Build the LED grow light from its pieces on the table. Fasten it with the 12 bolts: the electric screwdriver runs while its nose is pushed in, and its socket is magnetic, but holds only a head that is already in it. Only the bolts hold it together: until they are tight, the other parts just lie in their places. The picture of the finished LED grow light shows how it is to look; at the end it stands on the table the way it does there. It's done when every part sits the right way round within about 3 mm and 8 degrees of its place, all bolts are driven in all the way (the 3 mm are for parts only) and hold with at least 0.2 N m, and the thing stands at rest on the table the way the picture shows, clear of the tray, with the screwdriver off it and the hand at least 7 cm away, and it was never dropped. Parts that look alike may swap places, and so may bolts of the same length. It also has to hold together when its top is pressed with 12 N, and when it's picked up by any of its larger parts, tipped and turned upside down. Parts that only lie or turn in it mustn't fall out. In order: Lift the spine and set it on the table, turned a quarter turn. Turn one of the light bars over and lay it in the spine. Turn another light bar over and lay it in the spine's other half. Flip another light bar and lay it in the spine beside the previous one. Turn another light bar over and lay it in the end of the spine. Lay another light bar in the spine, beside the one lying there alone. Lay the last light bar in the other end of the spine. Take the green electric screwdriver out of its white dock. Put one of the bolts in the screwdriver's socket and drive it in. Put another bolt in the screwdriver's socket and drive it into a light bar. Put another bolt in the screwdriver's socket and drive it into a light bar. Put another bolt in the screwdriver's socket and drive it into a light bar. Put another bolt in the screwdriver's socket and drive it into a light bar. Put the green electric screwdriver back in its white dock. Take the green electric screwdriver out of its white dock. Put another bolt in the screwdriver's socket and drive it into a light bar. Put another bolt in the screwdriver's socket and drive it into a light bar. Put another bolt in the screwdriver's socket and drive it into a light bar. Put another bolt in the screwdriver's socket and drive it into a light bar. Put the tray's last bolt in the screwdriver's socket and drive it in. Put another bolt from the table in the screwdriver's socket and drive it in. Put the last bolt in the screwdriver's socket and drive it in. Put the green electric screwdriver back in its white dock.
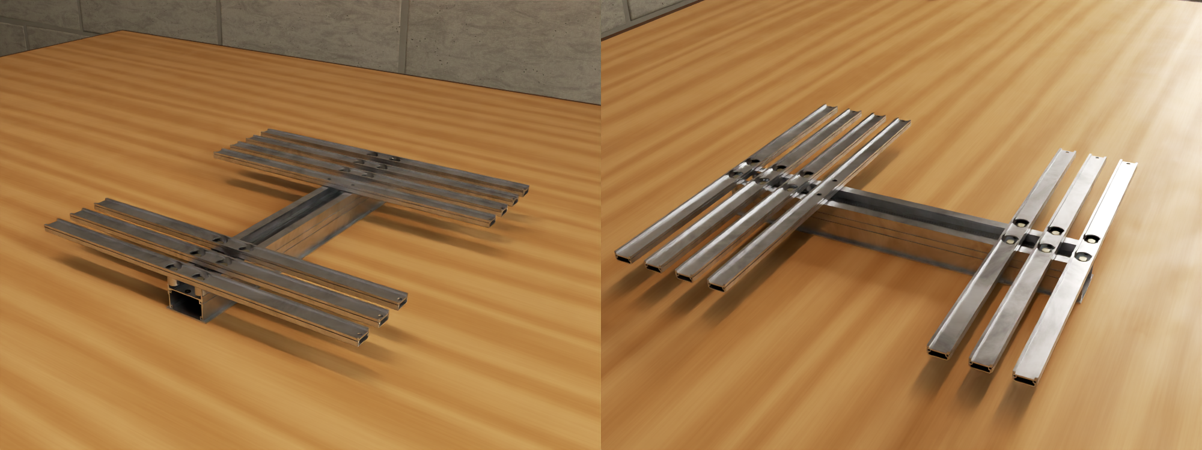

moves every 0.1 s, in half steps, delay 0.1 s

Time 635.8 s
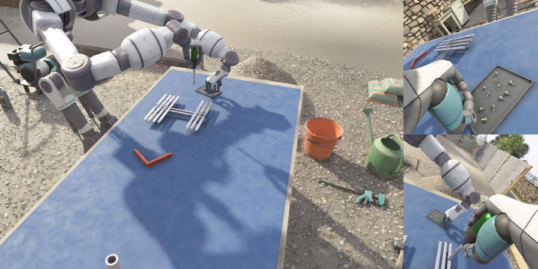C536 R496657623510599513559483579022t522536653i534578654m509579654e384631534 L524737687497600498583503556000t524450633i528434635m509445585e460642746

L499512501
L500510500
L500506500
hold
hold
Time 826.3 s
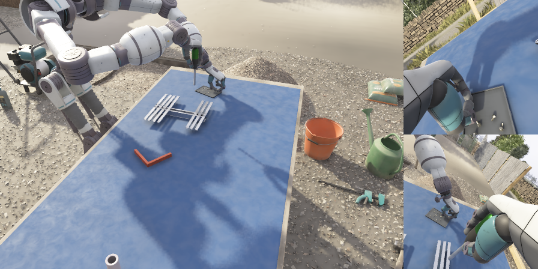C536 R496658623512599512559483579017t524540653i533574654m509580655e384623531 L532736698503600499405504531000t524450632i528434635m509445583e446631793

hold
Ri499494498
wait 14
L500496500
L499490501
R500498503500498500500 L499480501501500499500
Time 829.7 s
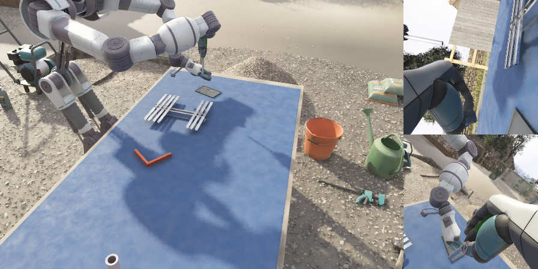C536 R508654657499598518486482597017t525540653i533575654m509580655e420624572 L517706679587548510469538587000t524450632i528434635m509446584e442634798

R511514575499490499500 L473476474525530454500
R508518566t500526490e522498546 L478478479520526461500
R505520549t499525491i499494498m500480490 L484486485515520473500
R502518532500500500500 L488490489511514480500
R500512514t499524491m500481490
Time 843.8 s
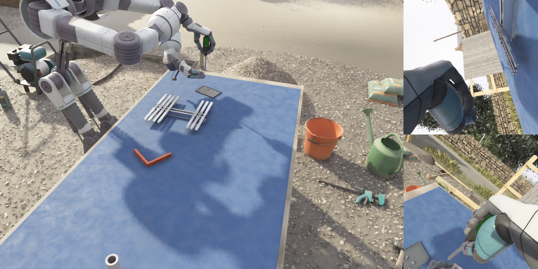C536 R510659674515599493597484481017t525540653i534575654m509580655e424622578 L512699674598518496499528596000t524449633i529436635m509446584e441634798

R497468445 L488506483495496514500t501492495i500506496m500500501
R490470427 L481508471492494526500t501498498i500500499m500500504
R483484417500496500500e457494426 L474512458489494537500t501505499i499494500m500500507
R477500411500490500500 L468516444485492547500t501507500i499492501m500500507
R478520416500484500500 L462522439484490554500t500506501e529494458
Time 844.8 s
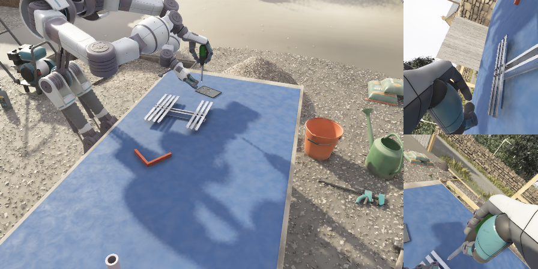C536 R505665637517599497598484510017t525540653i533575654m509580655e399625544 L495711649559581497459533585000t524455633i527428636m509446593e451634782

R495554439503458500500 L466524437481490560500
R495558439503458500500 L465532438481490560500e522496454
R496558441501458501500 L469530440483488558500
R496558444501460501500t498527490e458498468 L471528444484490554500
R496552446503464500500 L474530450485492547500
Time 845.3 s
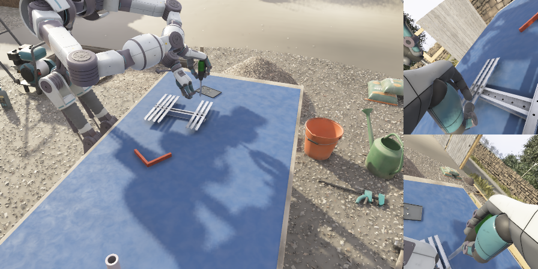C536 R503680623516599504588484545017t525540653i533575654m509580655e385627533 L485719633514598487438519576000t524455633i527428636m509446593e456633770

R496542455501468499500 L478532462488492538500
R496532466501476499500 L484534473491494527500
R500520477500484500500 L493530487493498516500
R500510489501492501500 L496526496
R500504497 L497518500499500501500
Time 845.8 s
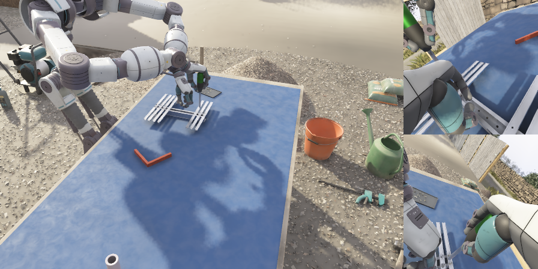C536 R503688615516598507578483560017t525540653i533575654m509580655e381628531 L481727627494598480432510573000t524455633i527428636m509446593e457636765

Ri499494499
L500502500
L500500500
Rt499526490
Ri499495498m498480490
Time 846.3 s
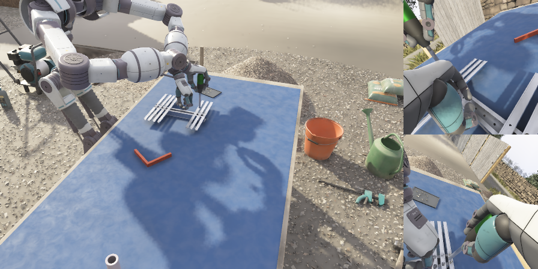C536 R503688615515599508578483560017t525540653i534575655m509580655e381628531 L480728627494598480432511572000t524455633i527428636m509446593e457638765

Rt498524491
hold
Rt498526490m500479490
Rt499527490i499494498
hold
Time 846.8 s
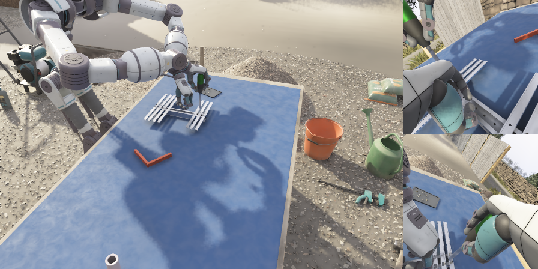C536 R503688615515599508578483560017t525540653i534575654m509580654e381628531 L480728627494598480432511572000t524455633i527428636m509446593e457638765

hold
Rt498527490
hold
hold
hold
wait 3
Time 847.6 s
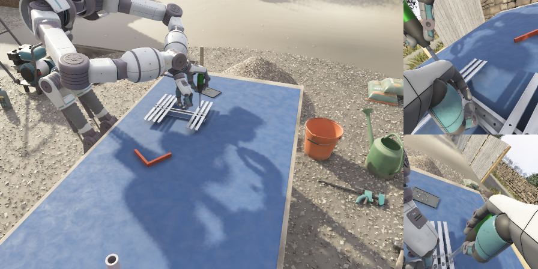C536 R503688615515599508578483560017t525540653i534575654m509580654e381628531 L480728627494598480432511572000t524455633i527428636m509446593e457638765

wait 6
Ri499495499
hold
hold
Rt498526490m498480491
hold
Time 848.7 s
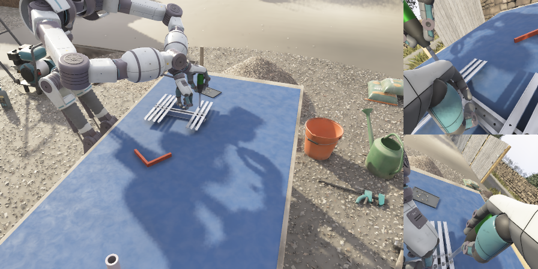C536 R503688615515599508578483560017t525540653i534575655m509580654e381628531 L480728627494598480432511572000t524455633i527428636m509446593e457638765

Rm499480490
Rt498525491
hold
hold
hold
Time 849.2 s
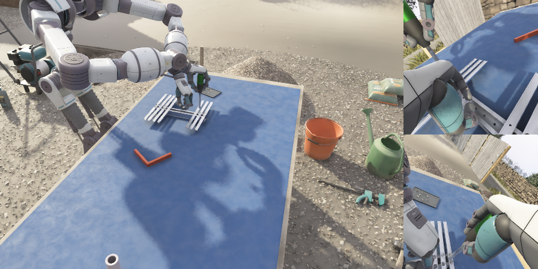C536 R503688615515599508578483560017t525540653i534575655m509580654e381628531 L480728627494598480432511572000t524455633i527428636m509446593e457638765

hold
Rt498525491
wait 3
Rm498480491
hold
Ri499496498
R500504500
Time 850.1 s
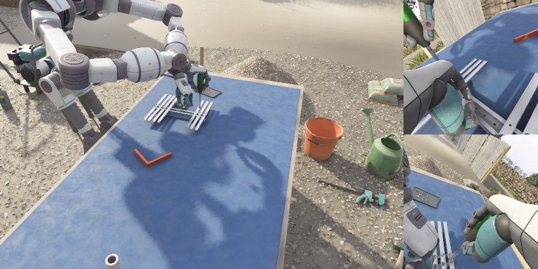C536 R503688615515599508578483560016t525540653i534575654m508579654e381628531 L480728627494598480432511572000t524455633i527428636m509446593e457638765

R499510499
R497512500t498526490i499494499m500479490
R497510500499500499500t498528489i499493498
R499508501
R500510500
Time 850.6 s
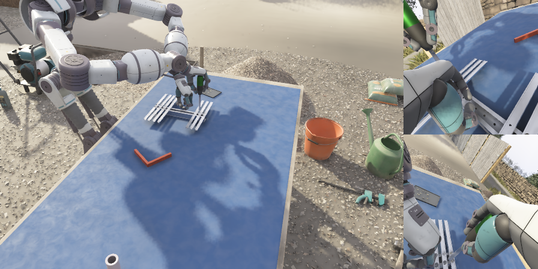C536 R502691615516599507578483561016t525540653i534575654m508579654e381630531 L480728627494598480432511572000t524455633i527428636m509446593e457638765

R500510500t498527490i499495499
R500510500e500500500
R500510500
R500510500t497526490m500480490
R497510500t497525491
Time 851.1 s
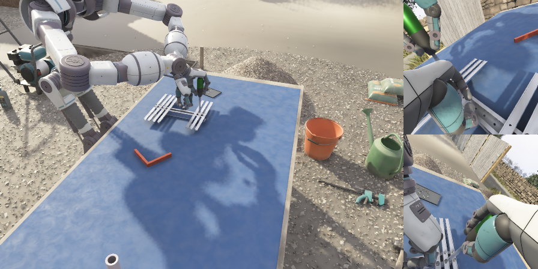C536 R503695615516599507578483561016t525540653i534575655m509580654e381631531 L480728627494598480432511572000t524455633i527428636m509446593e457638765

R497510500i499496498m500481491
R499510499t497524491
R500510500m499482491
R500508500t498526491i499495499m499480491
R500506500t498527490m499479490
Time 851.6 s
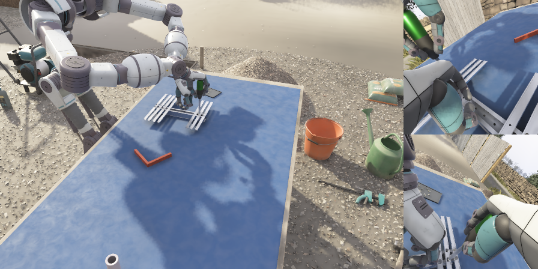C536 R502698615516599507578483561017t524540653i534575654m509580655e381632532 L480728627494598480432511572000t524455633i527428636m509446593e457638765

Ri498494498
R500502500m498480491
Rt498526490i499495498m498481491
Rm498480490
R500500500t498527490m499479490
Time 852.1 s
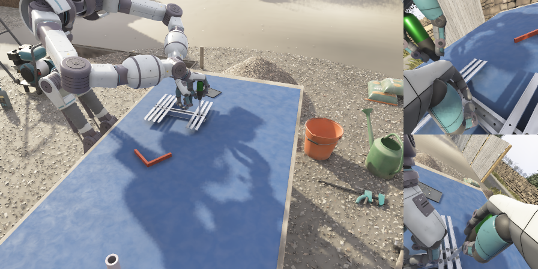C536 R502698615516599507578483560016t524540653i534575654m508580654e381633532 L480728627494598480432511572000t524455633i527428636m509446593e457638765

hold
Rt498527489i498494498
R500500500
R499500499
R499502499t498528489
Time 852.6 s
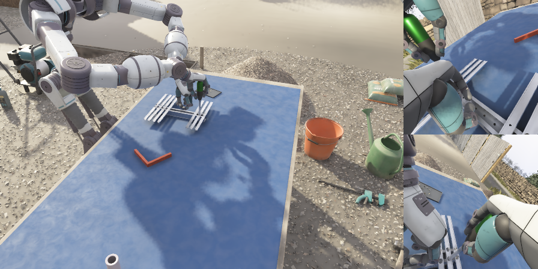C536 R502699615516598507578483561016t524540652i533575654m508580654e381633532 L480728627494598480432511572000t524455633i527428636m509446593e457638765

Ri499493498m499478490
R500498500
hold
hold
hold
hold
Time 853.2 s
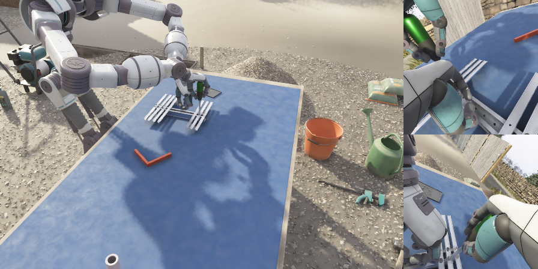C536 R502699615516599507578483560016t524541652i533575654m507579654e381633532 L480728627494598480432511572000t524455633i527428636m509446593e457638765

hold
hold
hold
Ri499494498
Rm500479490
Rt497527489
hold
hold
hold
Rt497528489
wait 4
